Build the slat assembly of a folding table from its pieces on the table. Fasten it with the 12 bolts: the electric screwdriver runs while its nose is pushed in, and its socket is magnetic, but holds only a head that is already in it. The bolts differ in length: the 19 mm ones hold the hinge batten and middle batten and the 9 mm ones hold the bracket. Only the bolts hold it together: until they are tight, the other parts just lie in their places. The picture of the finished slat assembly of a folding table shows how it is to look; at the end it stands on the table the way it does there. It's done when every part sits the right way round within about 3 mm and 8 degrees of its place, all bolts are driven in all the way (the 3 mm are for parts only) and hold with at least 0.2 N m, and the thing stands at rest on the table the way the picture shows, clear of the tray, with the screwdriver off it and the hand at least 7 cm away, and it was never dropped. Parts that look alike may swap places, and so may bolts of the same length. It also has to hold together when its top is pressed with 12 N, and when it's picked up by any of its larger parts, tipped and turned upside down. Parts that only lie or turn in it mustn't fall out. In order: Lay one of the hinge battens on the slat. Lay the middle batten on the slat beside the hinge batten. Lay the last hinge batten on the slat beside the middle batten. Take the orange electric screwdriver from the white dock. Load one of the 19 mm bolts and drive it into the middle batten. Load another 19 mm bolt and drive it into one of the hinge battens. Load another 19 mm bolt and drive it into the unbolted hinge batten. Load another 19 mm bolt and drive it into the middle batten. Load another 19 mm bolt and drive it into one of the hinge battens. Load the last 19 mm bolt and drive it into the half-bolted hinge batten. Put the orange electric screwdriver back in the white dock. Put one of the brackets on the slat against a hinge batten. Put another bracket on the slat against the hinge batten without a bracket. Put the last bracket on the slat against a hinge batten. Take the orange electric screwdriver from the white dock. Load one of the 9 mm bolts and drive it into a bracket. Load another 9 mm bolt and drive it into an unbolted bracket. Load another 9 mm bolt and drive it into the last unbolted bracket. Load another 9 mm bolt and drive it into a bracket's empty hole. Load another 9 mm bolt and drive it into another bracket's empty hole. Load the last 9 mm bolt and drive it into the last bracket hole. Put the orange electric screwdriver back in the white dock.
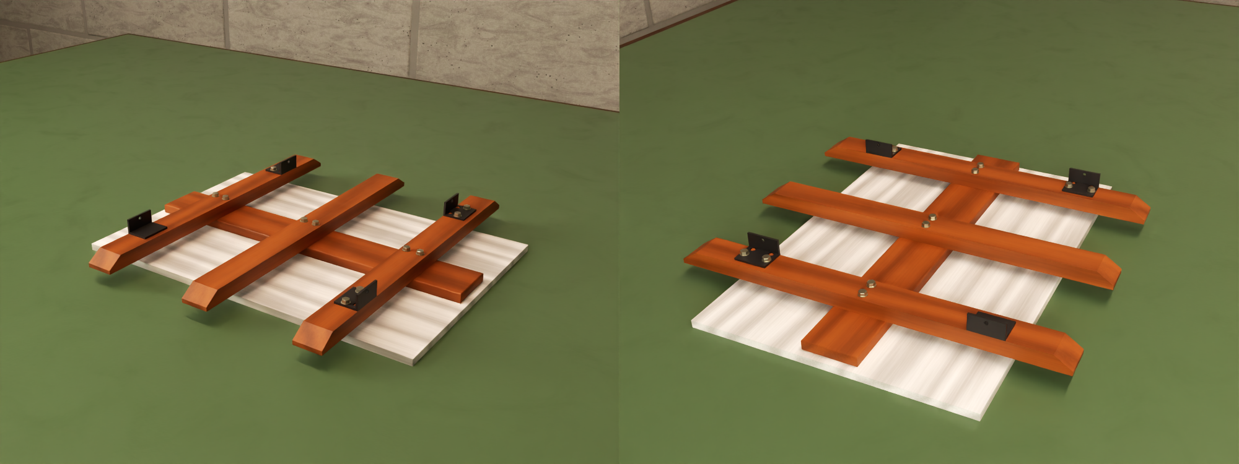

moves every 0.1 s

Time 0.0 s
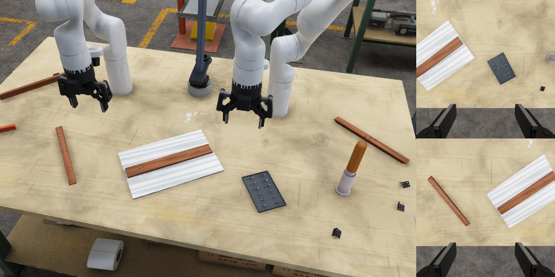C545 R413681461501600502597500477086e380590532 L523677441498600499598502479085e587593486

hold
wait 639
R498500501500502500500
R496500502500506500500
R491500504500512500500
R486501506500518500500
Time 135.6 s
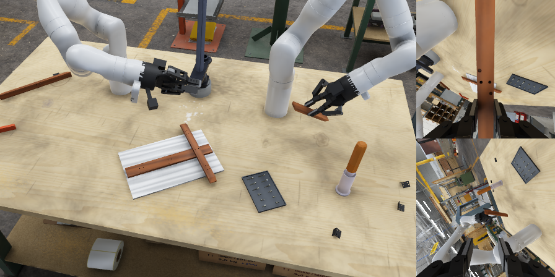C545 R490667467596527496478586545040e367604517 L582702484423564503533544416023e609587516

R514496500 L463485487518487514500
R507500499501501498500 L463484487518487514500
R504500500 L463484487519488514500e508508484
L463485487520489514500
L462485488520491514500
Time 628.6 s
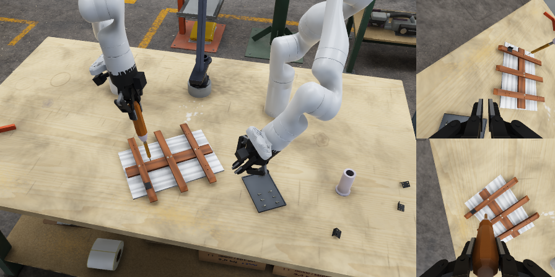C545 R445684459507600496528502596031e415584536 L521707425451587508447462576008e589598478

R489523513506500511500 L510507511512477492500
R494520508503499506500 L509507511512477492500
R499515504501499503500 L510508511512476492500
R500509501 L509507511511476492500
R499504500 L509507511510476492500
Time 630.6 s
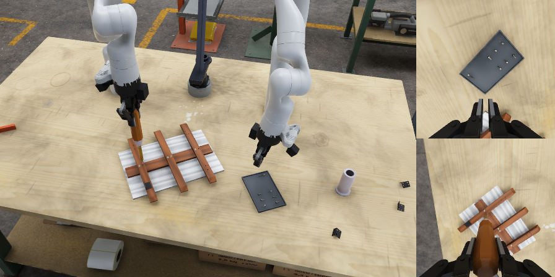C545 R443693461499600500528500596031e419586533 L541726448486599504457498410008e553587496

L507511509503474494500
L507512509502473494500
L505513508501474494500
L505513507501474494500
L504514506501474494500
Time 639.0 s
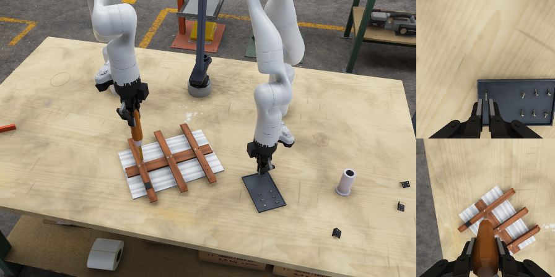C545 R443693461499600500528500596031e419586533 L545742454499600502530502405008e535595490

hold
hold
hold
hold
hold
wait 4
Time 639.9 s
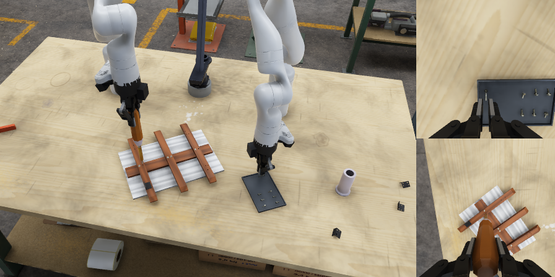C545 R443693461499600500528500596031e419586533 L545742454499600502530502405008e535595490

hold
hold
hold
hold
hold
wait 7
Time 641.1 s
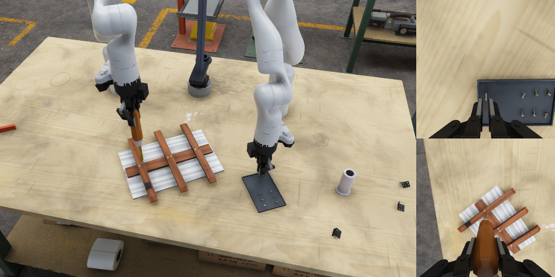C545 R443693461499600500528500596031e419586533 L545742454499600502530502405008e535595490

hold
hold
hold
hold
hold
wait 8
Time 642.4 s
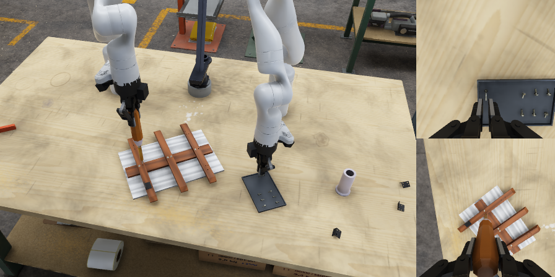C545 R443693461499600500528500596031e419586533 L545742454499600502530502405008e535595490

hold
hold
hold
hold
hold
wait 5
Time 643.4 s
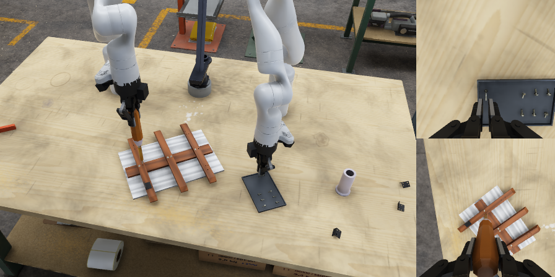C545 R443693461499600500528500596031e419586533 L545742454499600502530502405008e535595490

hold
hold
hold
hold
hold
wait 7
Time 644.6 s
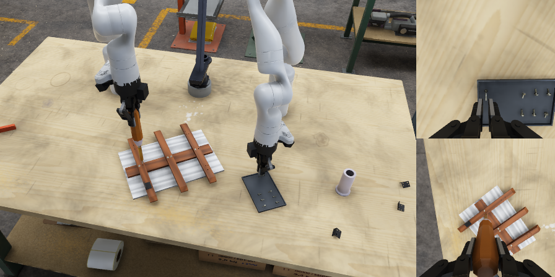C545 R443693461499600500528500596031e419586533 L545742454499600502530502405008e535595490

hold
hold
hold
hold
hold
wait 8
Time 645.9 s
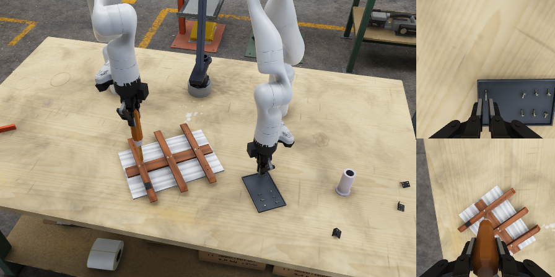C545 R443693461499600500528500596031e419586533 L545742454499600502530502405008e535595490

L500500500500500500503
L500500500500502502503
R500500500 L500501500500504504503
R500501500 L501502500499507508503
R500502500 L501502501499510510497e548496485
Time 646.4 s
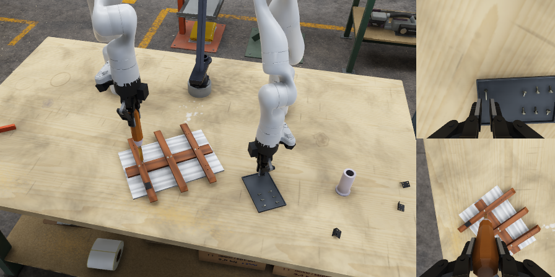C545 R443693461499600500528500596031e419586533 L545743454495600502526503403012e541594488

R500502500 L502502500499511512500
R500502500 L501502500499511512500e559501484
R500501500 L502502500499511513500
R500501501 L501502501499512513500e561508486
R500501500 L502503501499512513500
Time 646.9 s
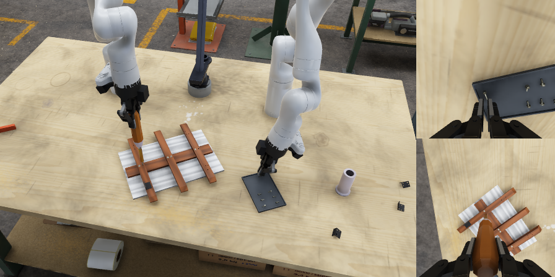C545 R443695462499600500528500596031e419587532 L546745454473596504502504400006e571595479

R500501500 L501503501499511513500
R500501500 L501503500499508510500
R500501500 L501503499499505506500
L502503499500502503500
R500502500
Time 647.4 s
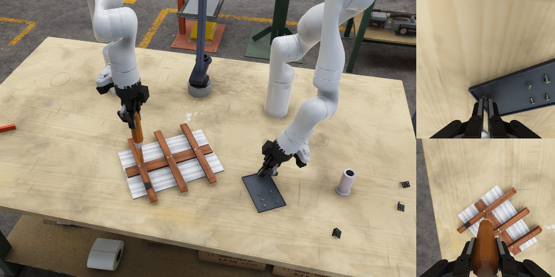C545 R443695461499600500528500596031e419587532 L547747454460591507488502401006e587600475

L502501499
L503500498
L504500498
L503500498
L503500498
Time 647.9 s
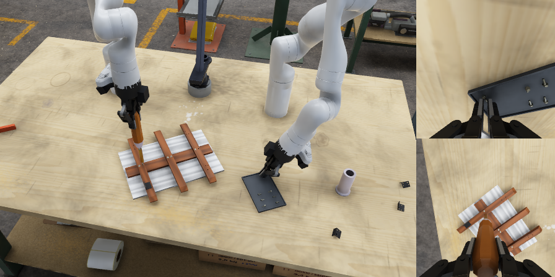C545 R443695461499600500528500596031e419587532 L548747453460591507488503401006e588601475

L502500498
L502500498
L502500498
L502501499500500497500
L501501500499500492500
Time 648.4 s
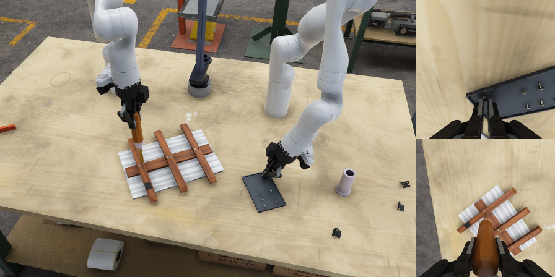C545 R443695461499600500528500596031e419587532 L549747452461592507489503401006e587601475

L499501500498500488500
L498502500498500485500
L498503500498500483500
L497503501498500482500
L498502501498500483500
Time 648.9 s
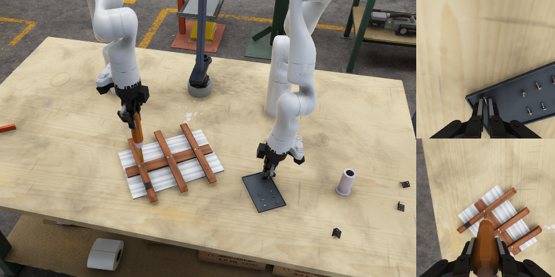C545 R443695461499600500528500596031e419587532 L548747452486599503489502401006e560596479

L498502501499501488500
L499502500499501492500
L499502499499500495500
hold
hold
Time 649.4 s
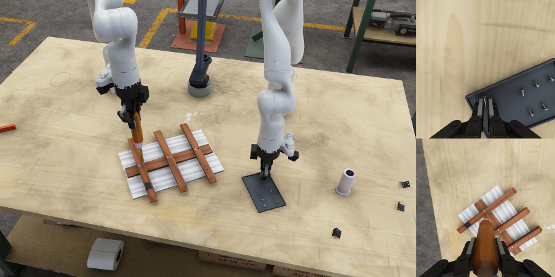C545 R443695461499600500528500596031e419587532 L548748452500600502489502401006e544596482

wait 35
R500501500
R500500500
R499499500
R499498500
R499497500
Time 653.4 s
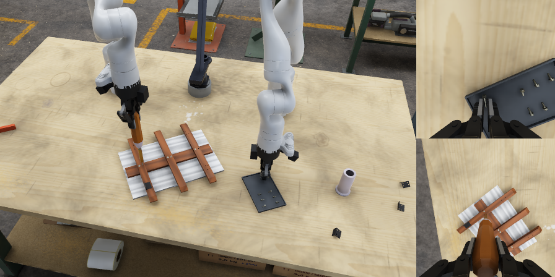C545 R443695462499600500528500596031e419587532 L548748452500600502489502401006e544596482

R500496500
hold
hold
hold
R500500500
hold
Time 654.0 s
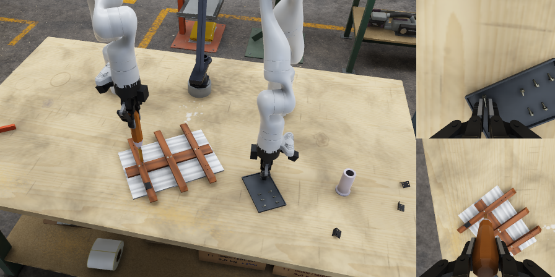C545 R443694462499600500528500596031e419587532 L548748452500600502489502401006e544596482

R500501500
R500501500
R500502500
R500501500
hold
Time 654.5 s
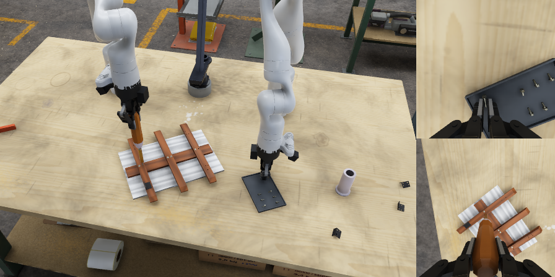C545 R443696462499600500528500596031e419587532 L548748452500600502489502401006e544596482

R500500500
hold
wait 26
L500501501500500500495
R500500500
R500502500
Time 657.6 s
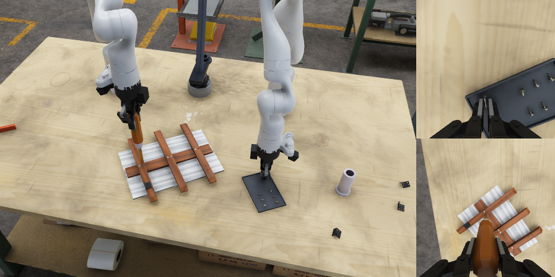C545 R443696462499600500528500596031e419587532 L548748452500600502489502401004e544596482

R500504500e497501497
R500505501
R500506501 L500498500
R500506501 L500493500
R500506501 L499485499500502501500
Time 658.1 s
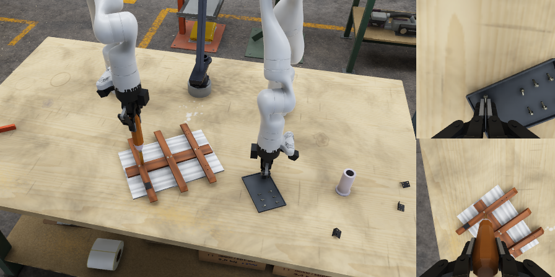C545 R443698462499600500528501596031e418587531 L548747452500600502489502401001e544596484

R500507502 L499478500501507501500
R500506502 L499470500501512502500
R500506501 L498465500501517503500
R500506501 L497460499500522504500
L495459500500526505500
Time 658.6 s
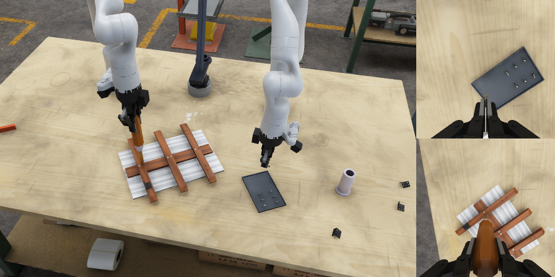C545 R443699462499600499528501596031e418587531 L547732452497600503468501405001e552587496

L493458500500526505500
L490459500500526505500
R499506501 L488459499499526506500
L486460500499526506500
L484460500499526506500
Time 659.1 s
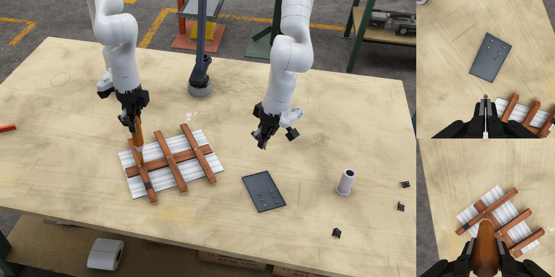C545 R443699462499600500528501596031e418587531 L541707451488599504424494435001e562581510

L481461500498527506500
L478463500498526506500
L474465501497526507500
L471469501497526507500
R500506502 L468472500496526507500
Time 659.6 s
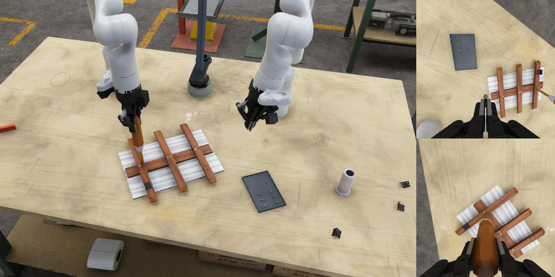C545 R443699462499600500528501596031e418587531 L529688451480598506404482479001e565579517

L465476500496526507500
L462481501495525507500
L459487501494525507500
R499506501 L458493502494525507500
L459499501494525508500
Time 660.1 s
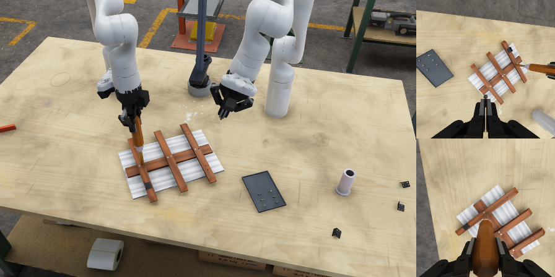C545 R443700462499600499528501596031e418587531 L510679451473596508407472522001e563580514

L460507501493525508500
R500506501 L462513501492524508500
L464521502492524508500
L468526502491524508500
L472531502491523508500
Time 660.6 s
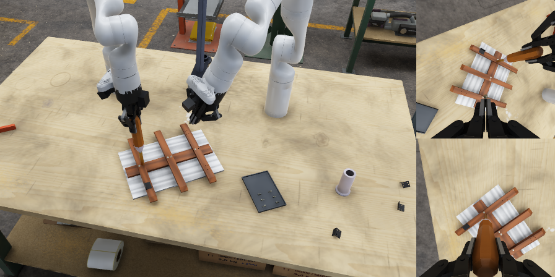C545 R443700462499600499528501596031e418587531 L487687453464593510436467569001e559583504

L475534501491523509500e505512469
L479537500490523509500e512516461
L483538500489523509500e517520457
L485540500489522509500e519525455
L488541500489522509500
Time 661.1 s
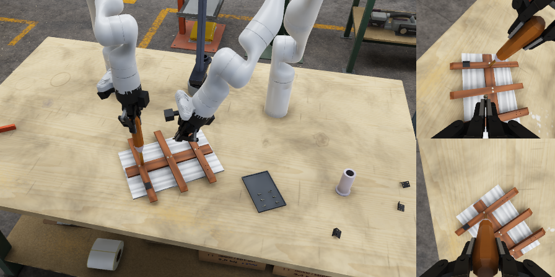C545 R443700462499600499528501596031e418587531 L475706453455588512477476594001e564593483

R499506501 L491541501489522509500
L494542500488522509500
L496542500488521509500
L498540500489519508500
L498537500491515506500
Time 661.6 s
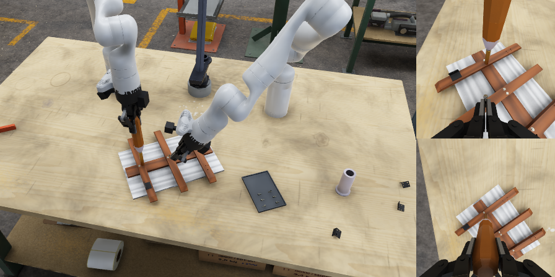C545 R443700462500600499528501596031e418587531 L472728454446583514519496598001e570611462

L499532500494509504500
R500506501 L500524501497505502500
L501516500
L501510500
L500507501
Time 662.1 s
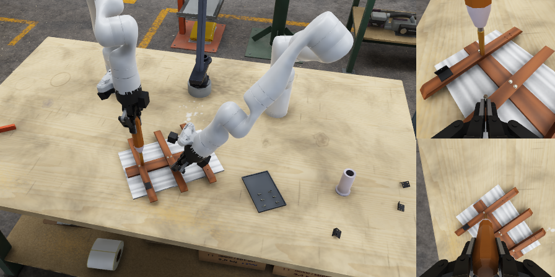C545 R443701462499600499528501596031e418587530 L472739455444582514528503596001e571621453

L500504501
L501502500
L501503500
hold
hold
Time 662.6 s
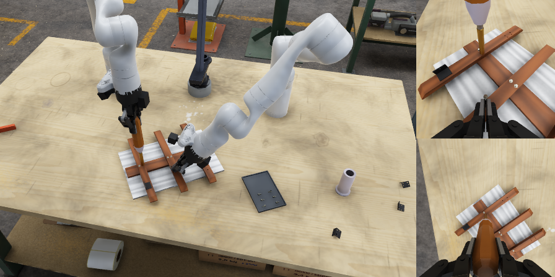C545 R443701462499600499528501596031e418587530 L472740455444582514528503596001e571621453

L501503500499500500500
hold
hold
hold
hold
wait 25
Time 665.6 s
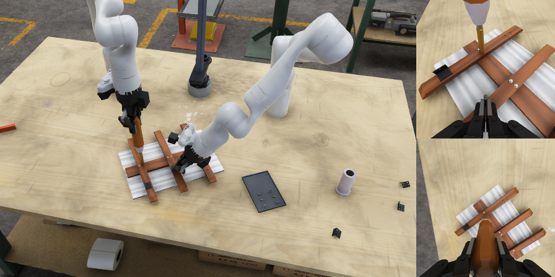C545 R443701462499600499528501596031e418587530 L472740455444582514528504596001e571621453

hold
hold
hold
hold
hold
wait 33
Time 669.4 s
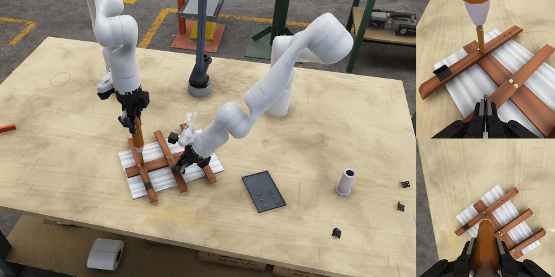C545 R443701462499600499528501596031e418587530 L472740455444582514528504596001e571621453

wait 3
R499504501
R500503501
R500499501
R500494500
R499487503500500499500
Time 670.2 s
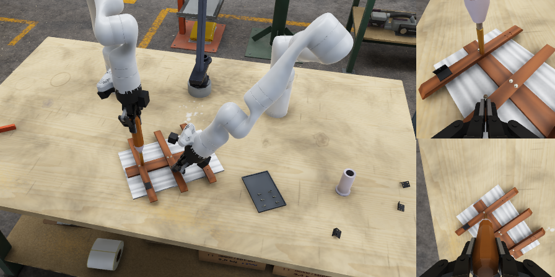C545 R443700462499600499528501596031e418587531 L472740455444582514528504596001e571621453

R497477509500501497500
R496471518500503495500 L501502500
R495472529499504492500 L501501500
R498473538498505489500 L501497501
R502474542499505487500 L503490501501500500500
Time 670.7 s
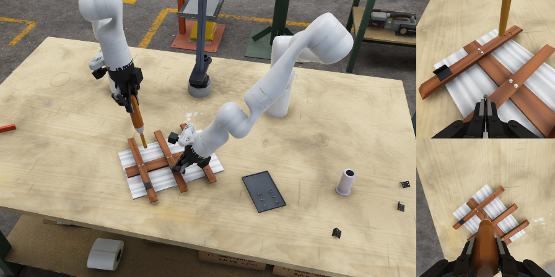C545 R441687474511599497533499594031e411580548 L472740455444582514528503596001e571621453

R510477544500505487500 L507481502502501500500
R519480542500505487500 L516476504503501500500
R528483538500505487500 L524476507504502500500
R535487532500506487500 L533480510506502501500
R542492525500505487500 L539484512507503501500
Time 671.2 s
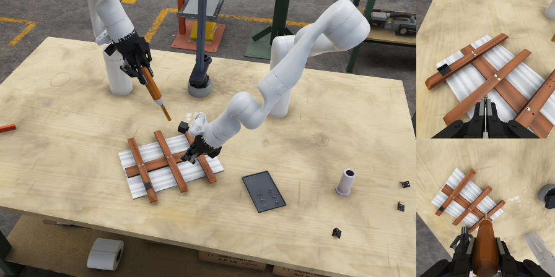C545 R453677495535594493541491591031e406576573 L482729458444581519530498595001e583615459

R548497516500505487500 L543490514508503501500
R549501505501505486500 L543494515507503500500
R549506495501504486500 L544497515507503500500
R547510485501504486500 L544498516507504500500
R544513477501504486500 L545500515508503501500
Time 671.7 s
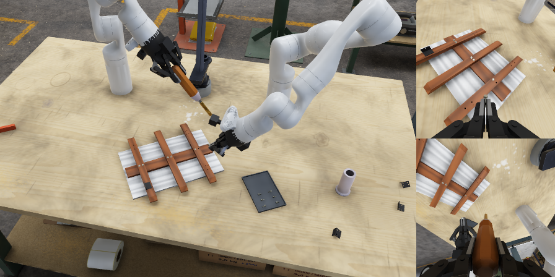C545 R479680496556582491545479587031e407577569 L505725465445577532535487593001e604615466

R539515473501505487500 L545500516508503501500
R533518474501504489500 L546500516507503500500
R527517479500502492500 L544499516507504500500
R520515486500502495500 L540499515507503500500
R514511493 L533499513506503500500
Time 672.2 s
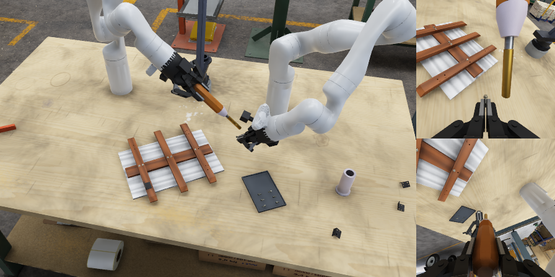C545 R495688485568572488546471584031e411580548 L529724473446572543540476589001e621619473

R508507498500500499500 L523499510504502499500
R504502498 L514500506503501499500
L507500503
L502500500
R500500500500500499500 L500500500500501500500
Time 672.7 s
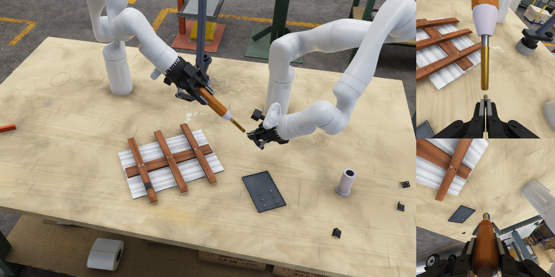C545 R497690484568572488546470584031e412581545 L536724476447570547541472587001e624619475

hold
hold
hold
hold
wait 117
R501499500
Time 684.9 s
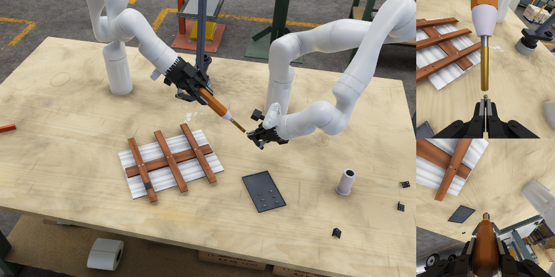C545 R497691484569572488546470584031e412581545 L536724476447570548542473587001e624619475

R502500500
R503501500
R504502500
R504502500
R503502500
